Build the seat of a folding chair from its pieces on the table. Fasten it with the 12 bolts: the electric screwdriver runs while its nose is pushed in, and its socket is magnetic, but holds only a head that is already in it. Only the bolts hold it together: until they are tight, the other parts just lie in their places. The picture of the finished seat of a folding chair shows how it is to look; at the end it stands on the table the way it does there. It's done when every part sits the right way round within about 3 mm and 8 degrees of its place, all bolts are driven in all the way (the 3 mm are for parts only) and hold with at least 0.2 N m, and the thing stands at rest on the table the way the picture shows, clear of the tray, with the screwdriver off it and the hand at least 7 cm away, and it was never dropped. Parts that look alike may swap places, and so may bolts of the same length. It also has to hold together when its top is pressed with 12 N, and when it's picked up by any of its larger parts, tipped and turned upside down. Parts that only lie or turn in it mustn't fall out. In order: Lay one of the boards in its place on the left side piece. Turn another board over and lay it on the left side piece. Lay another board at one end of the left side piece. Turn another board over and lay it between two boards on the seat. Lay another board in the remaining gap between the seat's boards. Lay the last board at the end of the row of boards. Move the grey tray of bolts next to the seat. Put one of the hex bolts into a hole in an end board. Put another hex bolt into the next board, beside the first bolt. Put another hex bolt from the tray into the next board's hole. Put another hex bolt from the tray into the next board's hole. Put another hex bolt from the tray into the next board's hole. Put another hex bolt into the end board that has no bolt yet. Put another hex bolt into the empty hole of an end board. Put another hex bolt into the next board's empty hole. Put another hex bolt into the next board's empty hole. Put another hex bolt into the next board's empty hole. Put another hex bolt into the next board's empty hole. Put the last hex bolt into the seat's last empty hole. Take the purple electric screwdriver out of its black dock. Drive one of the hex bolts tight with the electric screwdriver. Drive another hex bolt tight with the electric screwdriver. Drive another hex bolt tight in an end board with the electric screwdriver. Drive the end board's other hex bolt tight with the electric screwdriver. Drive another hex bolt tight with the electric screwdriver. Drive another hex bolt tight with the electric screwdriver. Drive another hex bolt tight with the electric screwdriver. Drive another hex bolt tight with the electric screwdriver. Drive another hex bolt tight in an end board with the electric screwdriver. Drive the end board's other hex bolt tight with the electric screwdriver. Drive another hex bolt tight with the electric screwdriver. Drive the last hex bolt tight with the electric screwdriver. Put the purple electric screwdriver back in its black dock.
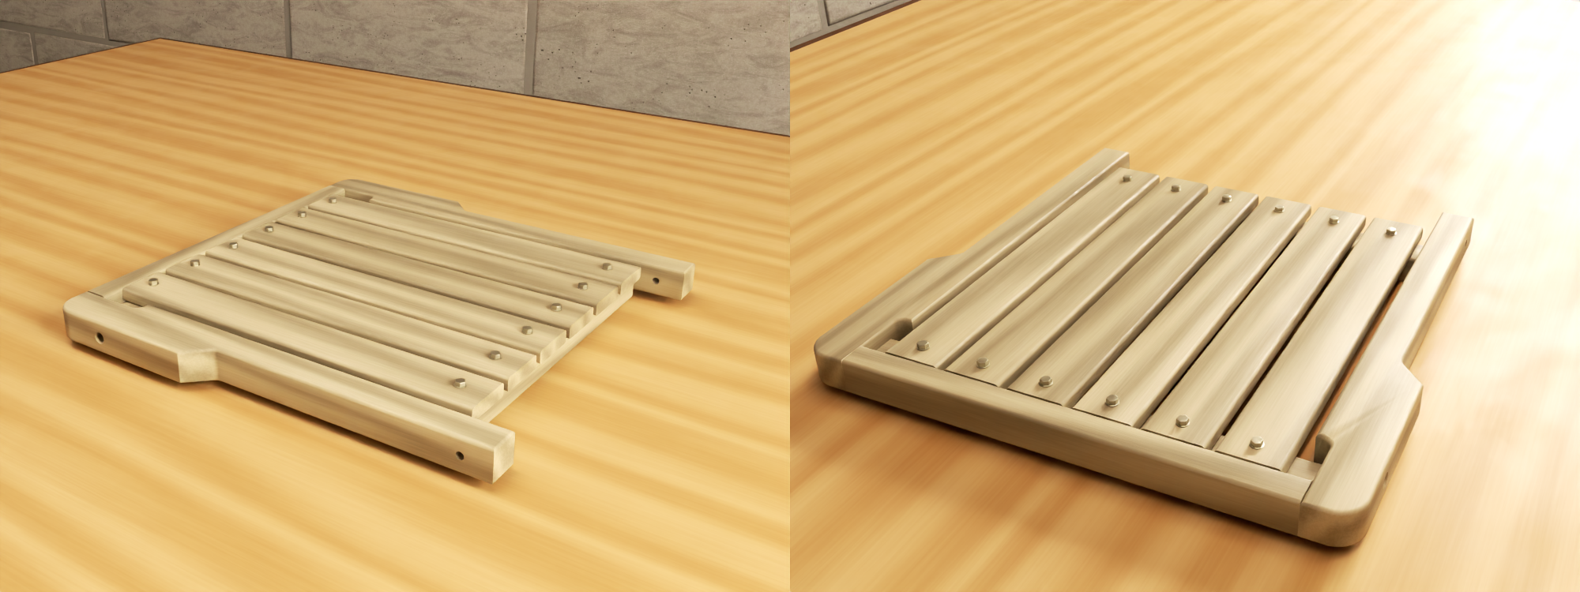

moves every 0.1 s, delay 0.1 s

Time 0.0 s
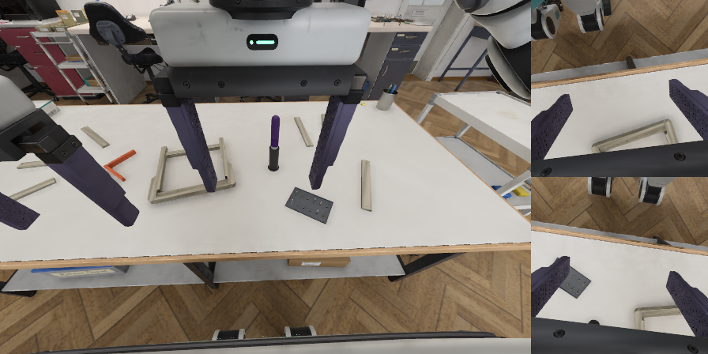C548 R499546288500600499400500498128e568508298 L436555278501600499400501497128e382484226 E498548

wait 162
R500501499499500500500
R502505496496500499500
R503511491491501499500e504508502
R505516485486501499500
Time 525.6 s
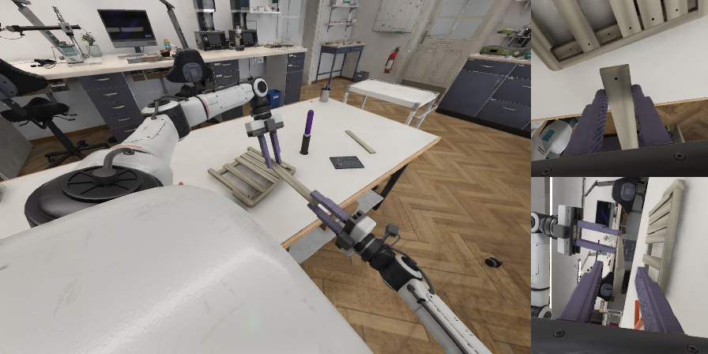C542 R536606341443500582499600500043e580584215 L509604381523591465583501556033e442546349 E555542

R500500500500500500493
hold
R500500500500500500493
hold
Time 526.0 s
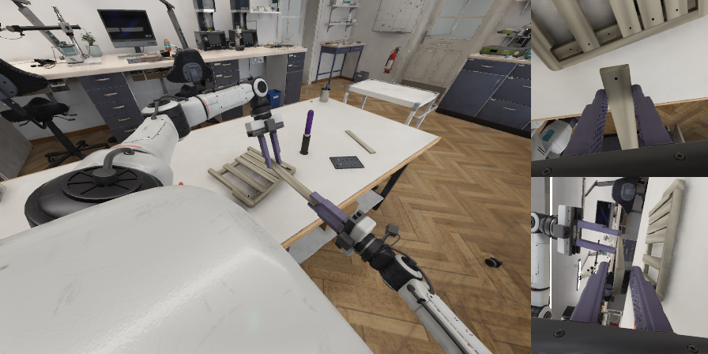C542 R536606341443500582499600500029e580584215 L509604381523591465583501556033e442546349 E555542

R500500500500500500493
hold
R500500500500500500494
hold
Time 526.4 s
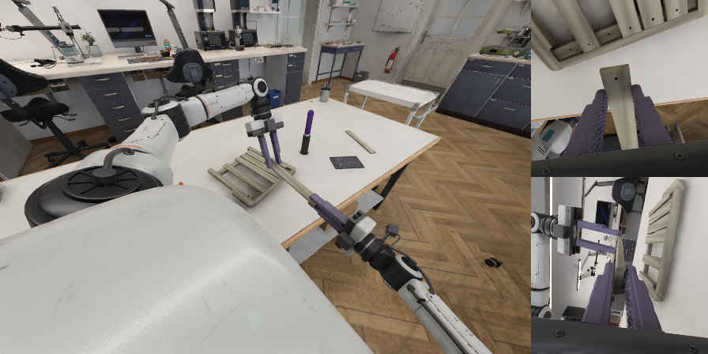C542 R536606341443500582499600500015e580584215 L509604381523591465583501556033e442546349 E555542

R500500500500500500497
hold
R500500500500500500497
R500500500500500500497
hold
R500500500500500499497
hold
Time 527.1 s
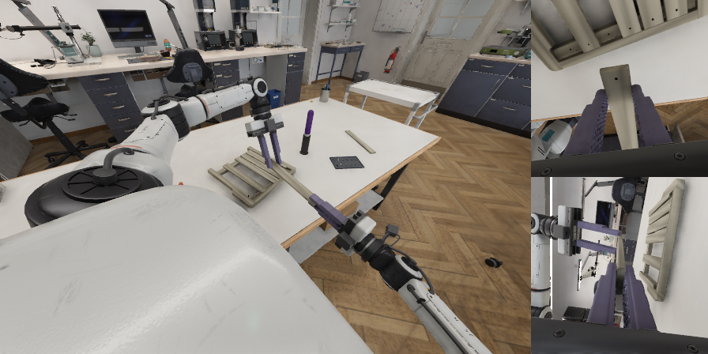C542 R536606341443500582498600499009e580584215 L509604381523591465583500556033e441546349 E555542

L500500499
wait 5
L500500500500500501521
hold
hold
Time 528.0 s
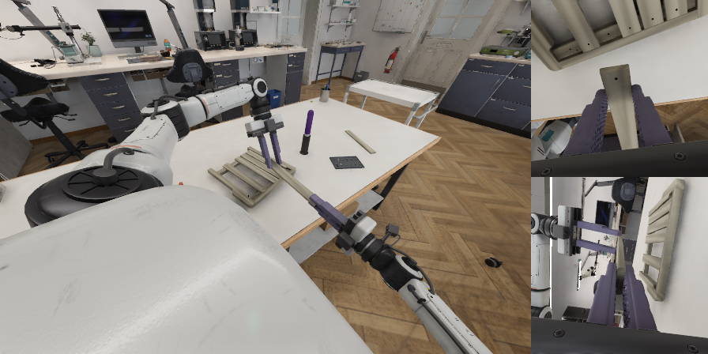C542 R537606341443500582499600499009e580583215 L509604381523591465583500556033e441546349 E555542

hold
hold
hold
hold
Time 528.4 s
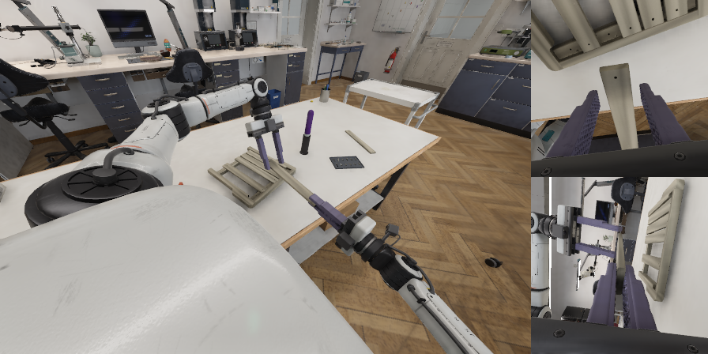C542 R536606341443500582499600499009e580583215 L509604381523591465583501556054e442546349 E555542

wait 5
L500498500
L500490499501500501500
L501483497504500503500
L503485494511500507500
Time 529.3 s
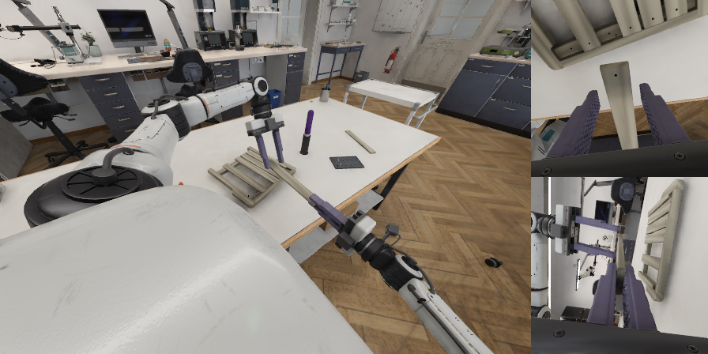C542 R537606341443500582499600499009e580583215 L509603381522591465583501556054e442546349 E555542

L505491491516500511500
L506496490516500512500
L505498492514500510500
L504499495510500507500
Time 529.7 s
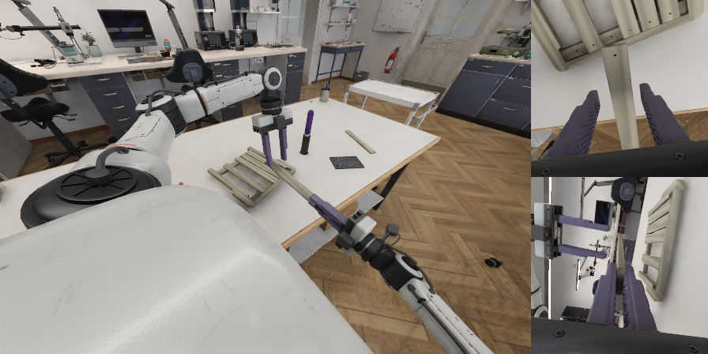C542 R537606341443500582499600499009e580583215 L511598377509598485583501556054e440543349 E555542

L503499496507500505500
L502499497504500503500
L501500498503500502500
L500500499502500502500
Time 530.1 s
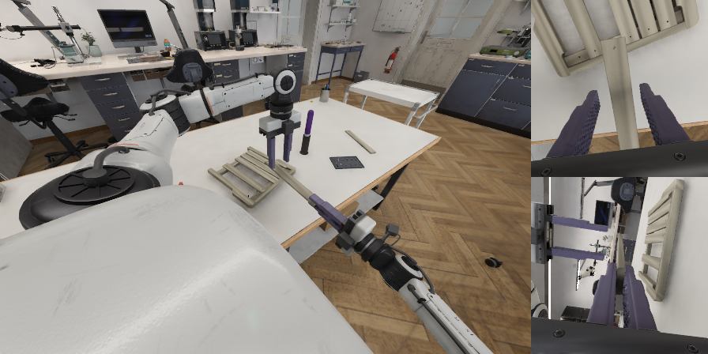C542 R536606341443500582499600499009e580583215 L512597375500600497583501556054e442543349 E555542

L501500499501500501500
hold
hold
hold
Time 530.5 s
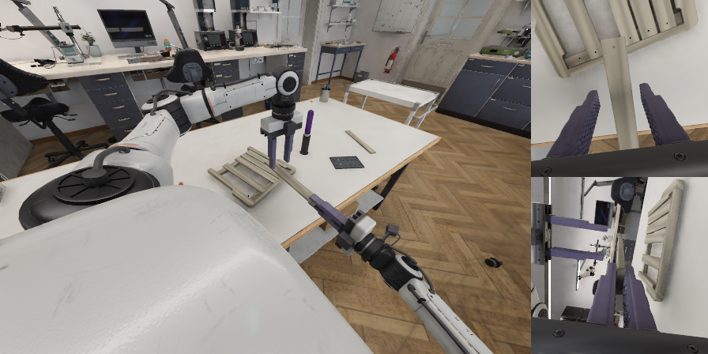C542 R536606341443500582499600499009e580583215 L513597375499600499583501556054e443543349 E555542

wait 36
L500502499500500500492
L501508499
L501513499
L502514498
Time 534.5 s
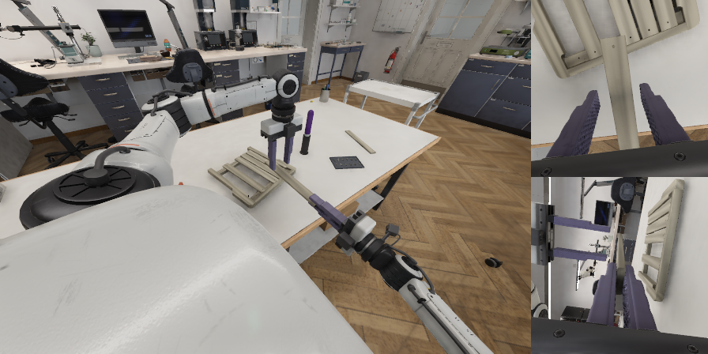C542 R537606341443500582499600499009e580583215 L513600374499600499583501556052e443544349 E555542

L502511498
L501508499
L501506499
L501504499
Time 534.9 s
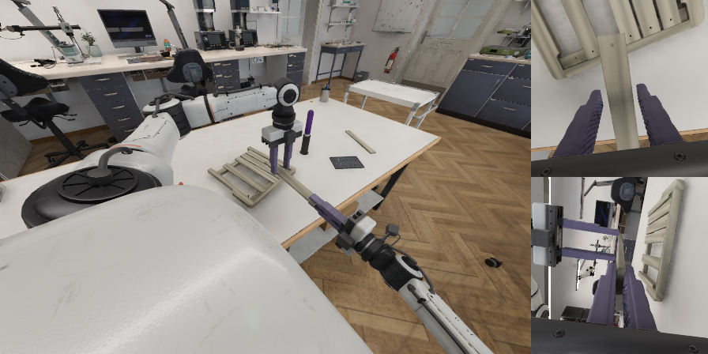C542 R536606341443500582499600499009e580583215 L513604374499600499583501556046e443545349 E555542

L500502500
L500501500
hold
hold
L500500500
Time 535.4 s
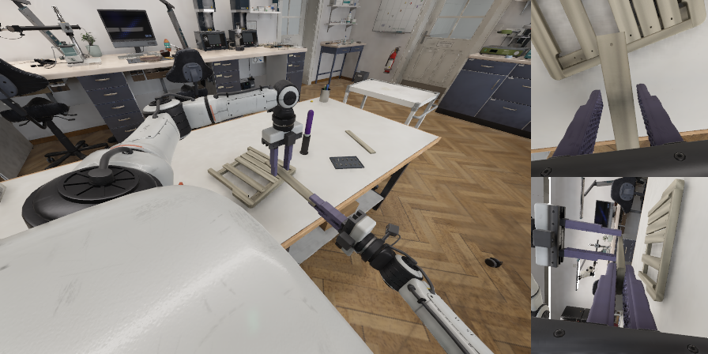C542 R537606341443500582499600499009e580583215 L513605374499600499583501556046e443545349 E555542

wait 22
L500500500500500500494
hold
hold
hold
hold
L500500500500500500494
hold
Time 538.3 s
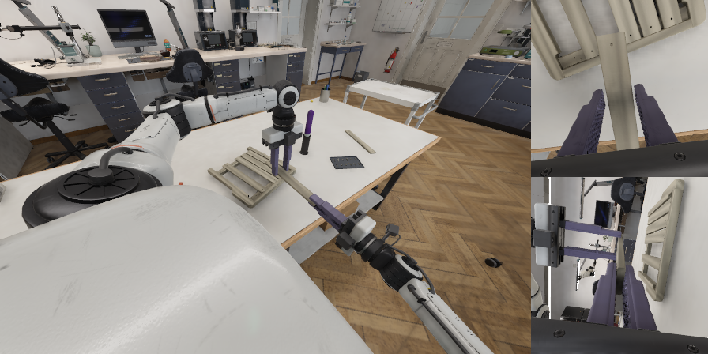C542 R536606341443500582499600499009e580583215 L513605374499600499583501556034e443545349 E555542

L500500500500500500494
hold
hold
hold
L500500500500500500504
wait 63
R500499500500500500537
hold
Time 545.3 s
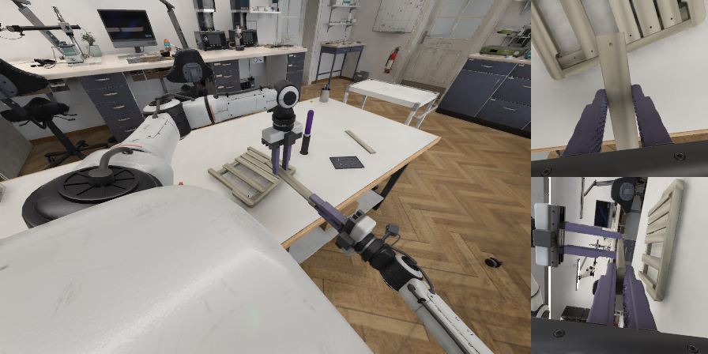C542 R536606341443500582499600499009e580583215 L513605374499600499583501556033e443545349 E555542

hold
R500500500
hold
hold
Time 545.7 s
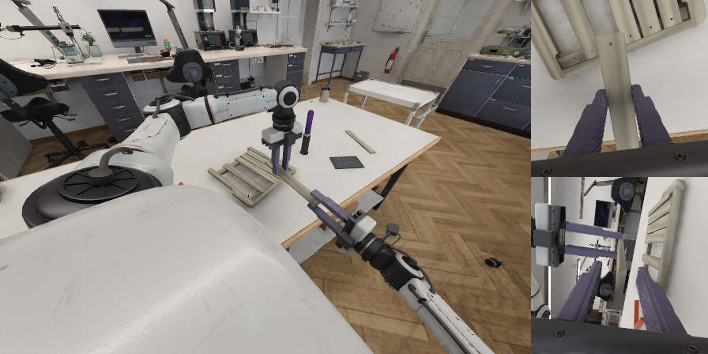C542 R536606341443500582499600499046e580583215 L513605374499600500583501556033e443545349 E555542

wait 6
R501500498
R506500491
R512501482
R518500473
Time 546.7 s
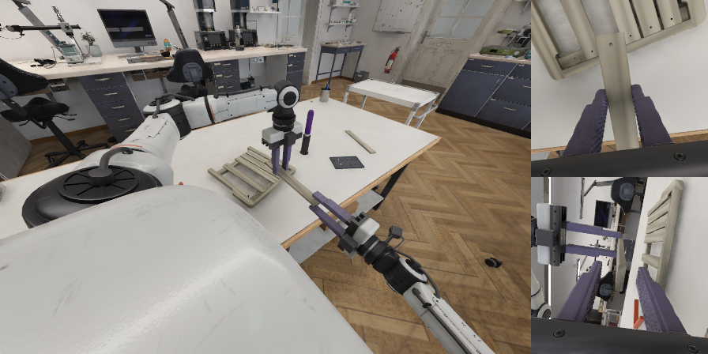C542 R538606338443500582499600499046e582583213 L514605374499600499583501556033e443545349 E555542

R523500468
R526500464
R526500462 L500500500500499500500
R527499462e516493465 L498501502500493500500
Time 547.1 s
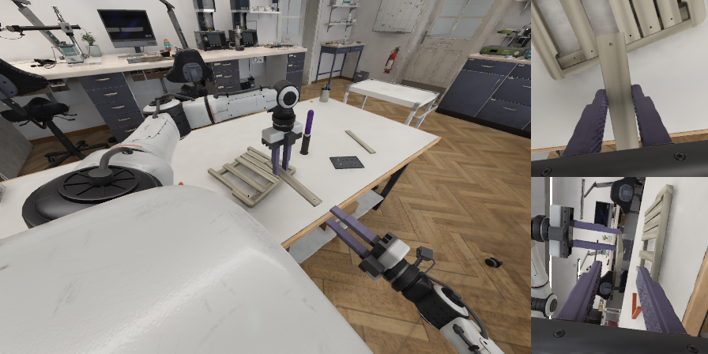C542 R549606323444501583500600499046e589583199 L513605374499600499582501557033e443545349 E555542

R527499464 L496503504500485500500
R524499467 L494504505500478500500
R520500472 L494505506500473500500
R515499479 L493505507500470500500e496497499
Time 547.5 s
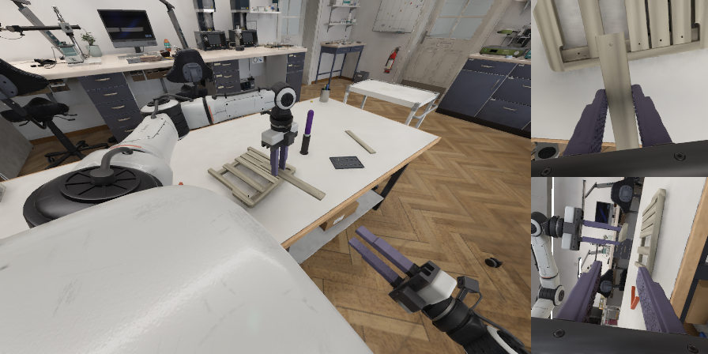C542 R560606308443501582499600499046e595580184 L512607376499600499565501576033e442546349 E555542

R510500486 L492506508500469500500
R507500491 L492506508500469500500
R505501493 L492507507500470500500
R503500495 L493506507500470500500
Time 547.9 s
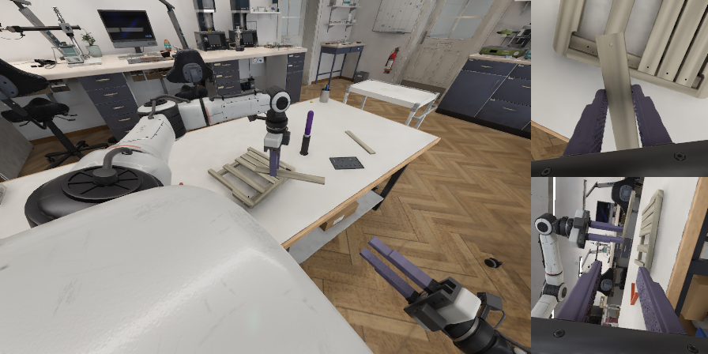C542 R564607302443500582499600499046e597579178 L508610379499600499523501597033e440546348 E555542

R502499497 L493505508500469500500
L492506508500469500500
R500500500 L492506507500469500500
L493505507500469500500
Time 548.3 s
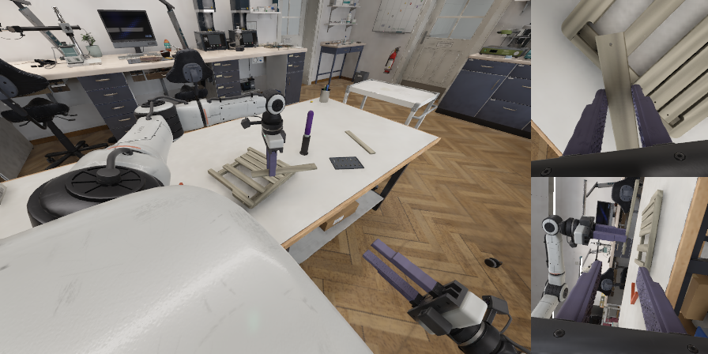C542 R565606301443500582499600499046e597579176 L505613382500600498475501597033e438546348 E555542

L493506507500469500500
L492506508500469500500
L492506508500469500500
L493506507500469500500
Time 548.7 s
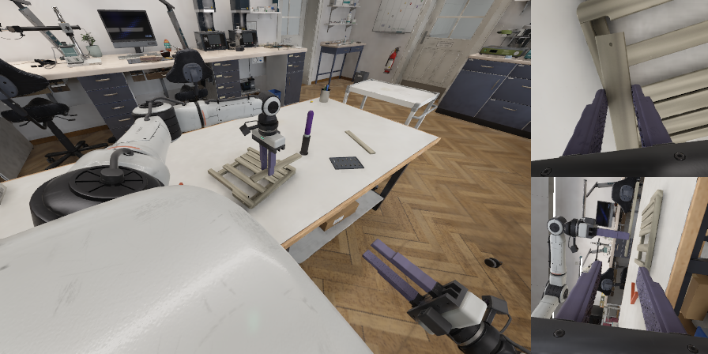C542 R565606301443500582499600499046e597579177 L501616386501600499433501574033e437547347 E555542

L493506507500470500500
L493505508501470500500
L493505508501469500500
L492506507500469500500e497497500
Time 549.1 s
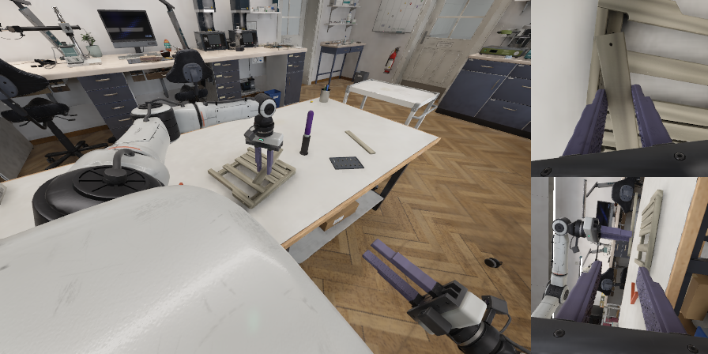C542 R565606301443500582499600499046e597579177 L498618389501600499407501536033e436547347 E555542

Re502500500 L492506507500469500500
L493505508500469499500
L492506507500469500500
L492506507500469500500
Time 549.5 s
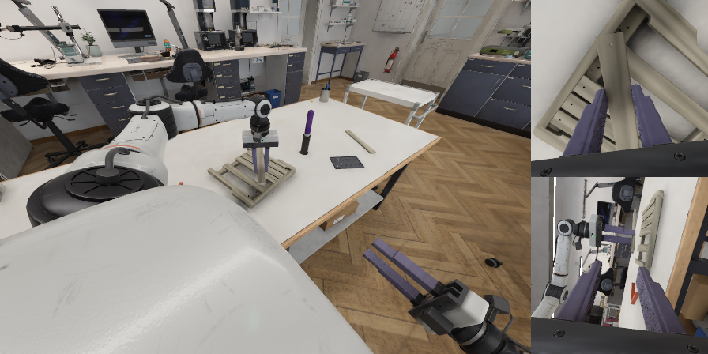C542 R565605301443500582499600499046e597578177 L495620392501600499401501488033e435545347 E555542

L493506507501470500500
L493506507501471500500
L493505507500473500500
L495504505500479500500
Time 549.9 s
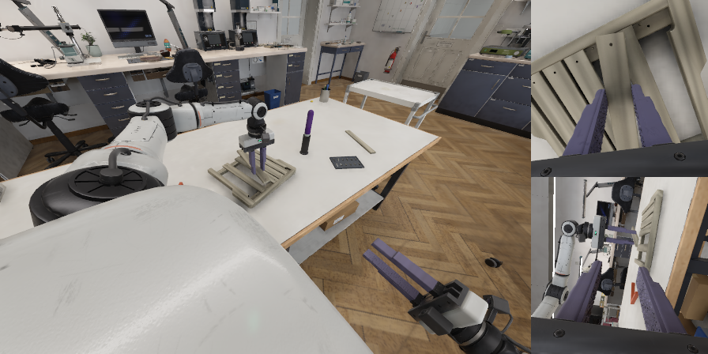C542 R565606301443500582499600499046e597578177 L491623395501600501416501445033e435546347 E555542

L497503503500486500500
L498501502500491500500
L498501502500493500500
L499501501500496500500
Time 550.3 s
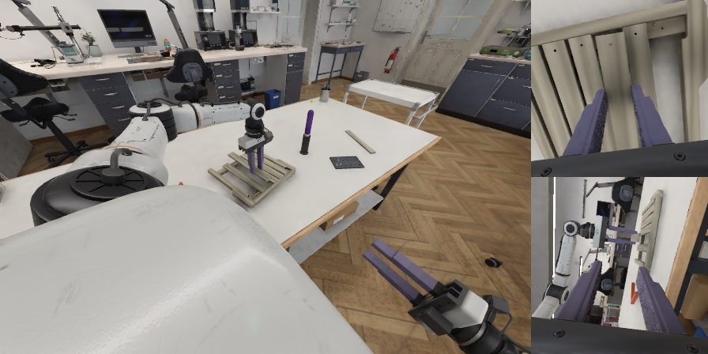C542 R565606301443500582499600499046e597578177 L490624397501600501430501429033e435546347 E555542

L500500501500498500500
hold
hold
hold
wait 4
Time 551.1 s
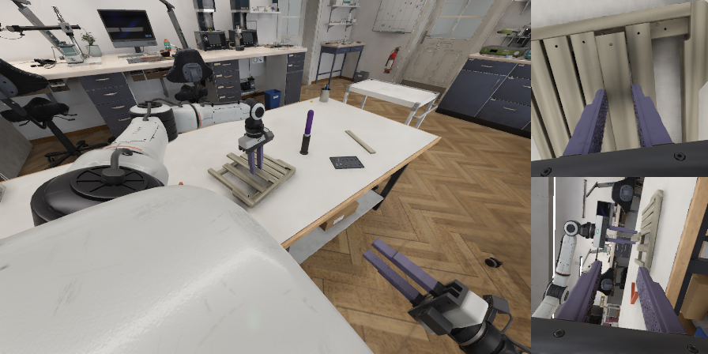C542 R565606301443500582499600499046e597578177 L490624397501600501432501427033e435546347 E555542

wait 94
L501506499
L503514498
L503516498
L502513499
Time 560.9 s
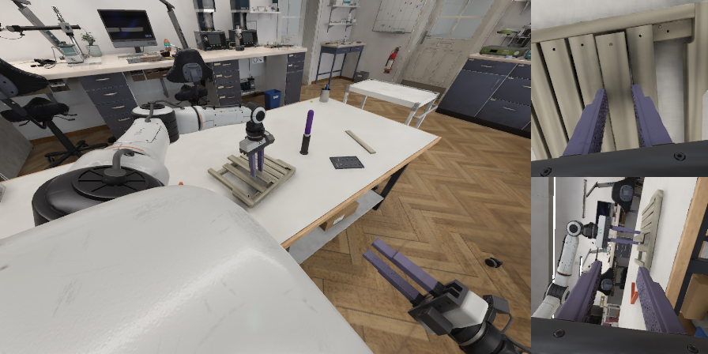C542 R565606301443500582499600499046e597578177 L491628396501600500432501427033e436547347 E555542

L501510499
L501508500
L500505500
L500503500
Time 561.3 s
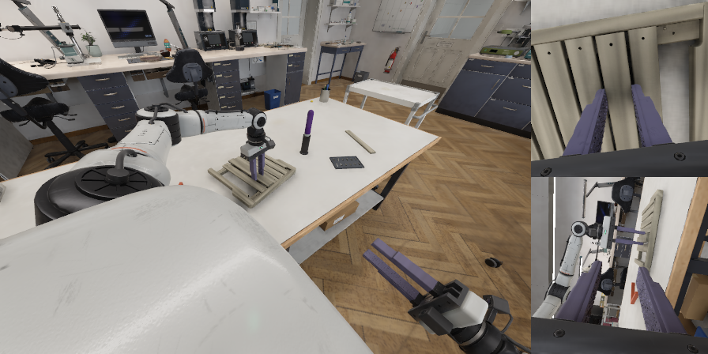C542 R565606301443500582499600499046e597578177 L491632396501600500432501427033e437549347 E555542

hold
hold
hold
L500500500
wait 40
L500500500500500500514
L500500500500500500509
hold
hold
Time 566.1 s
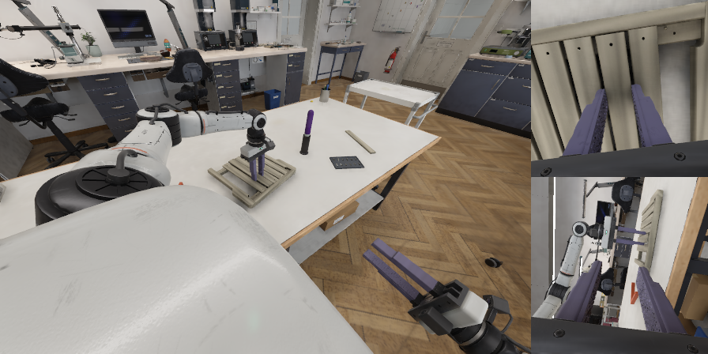C542 R565606301443500582499600499046e597578177 L491633396501600500432501427033e437549347 E555542

hold
hold
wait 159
L500497500
L501487500
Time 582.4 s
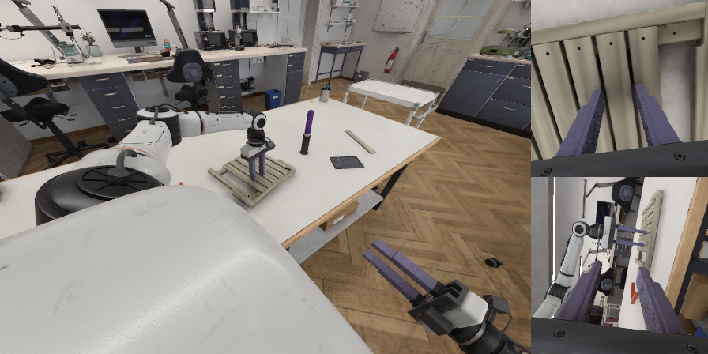C542 R565606301443500582499600499046e597578177 L491633396501600500432501427042e437549347 E555542

L506478500501503500514
L522479498500510500500
L538486497500517500500
L547494497500521501500
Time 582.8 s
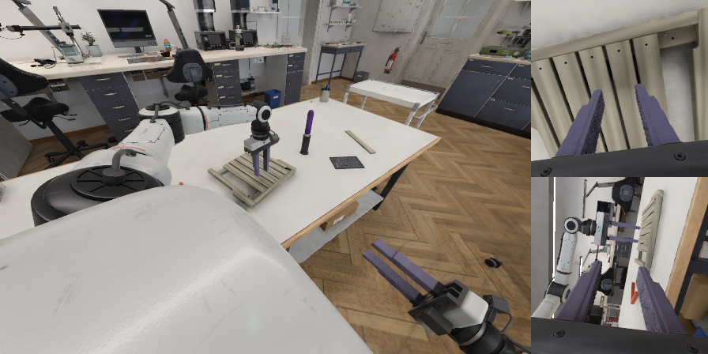C542 R565606301443500582499600499046e598578177 L498625396502600501425502434042e439548348 E555542

L549498497500523501500
L548499496500522500500
L543500497500519500500
L533501498500515500500e530500500
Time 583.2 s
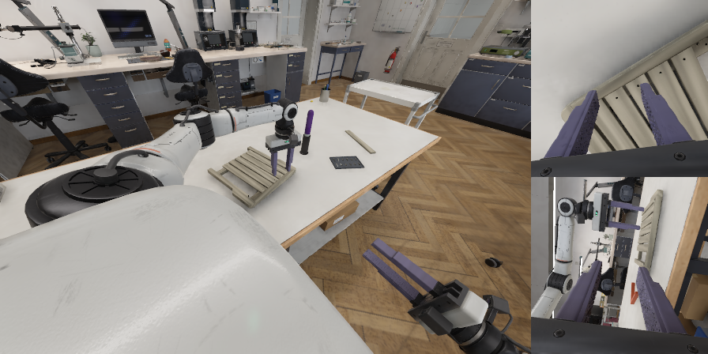C542 R565606301443500582499600499046e597578177 L519624394501600500407501463056e456552350 E555542

L523501499501511499500
L515500499501507499500
L509500499500504500500
L506500500500502500500
